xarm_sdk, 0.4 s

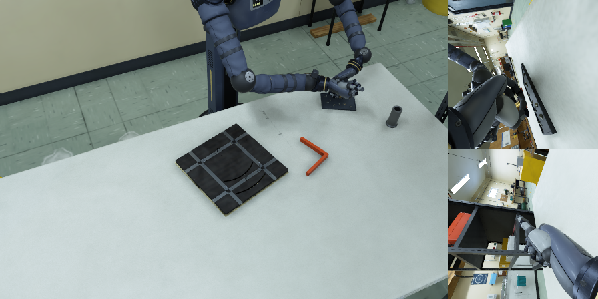R 564 161 197, 34 87 36, 92 -21 -34, 0, tips 66 95 80, 22 34 67, 5 30 59, -11 27 55, -28 41 72. L 480 166 26, 66 -55 -50, 64 77 0, 0, tips 17 -40 106, 19 -53 108, 7 -45 63, -10 -43 56, -22 -41 51. Base. Camera 1246 -1119 1369, -49 41 -77, 64 77 0
right.set_servo_cartesian([563.5, 160.9, 197.1, -43.4, -60.2, -63.7])
right.set_gripper_position(0)
right.move_thumb(66.1, 94.9, 80.0)
right.move_index(21.5, 34.5, 66.6)
right.move_middle(5.4, 30.3, 59.3)
right.move_ring(-10.9, 27.1, 54.8)
right.move_little(-27.8, 41.3, 71.9)
left.set_servo_cartesian([479.8, 165.7, 25.6, 179.8, 60.0, 140.0])
left.set_gripper_position(0)
left.move_thumb(17.5, -39.9, 106.4)
left.move_index(19.0, -52.5, 107.8)
left.move_middle(6.6, -45.1, 62.9)
left.move_ring(-9.7, -43.0, 56.1)
left.move_little(-22.1, -41.5, 51.0)
base.move(0.0, 0.0, 0.0)

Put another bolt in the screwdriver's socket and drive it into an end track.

right.set_servo_cartesian([562.8, 161.3, 197.1, -43.8, -60.1, -63.4])
right.move_thumb(64.0, 96.0, 80.1)
right.move_index(21.7, 35.2, 64.4)
right.move_middle(5.3, 32.4, 58.6)
right.move_ring(-11.1, 28.8, 51.6)
right.move_little(-27.9, 41.2, 70.5)
left.set_servo_cartesian([481.5, 164.5, 25.4, 179.8, 60.0, 140.0])
left.set_gripper_position(2)
left.move_thumb(17.5, -44.6, 104.2)
left.move_index(20.0, -46.5, 103.8)
left.move_middle(6.6, -45.2, 62.8)
left.move_ring(-9.8, -42.3, 56.1)
left.move_little(-21.6, -41.7, 51.5)
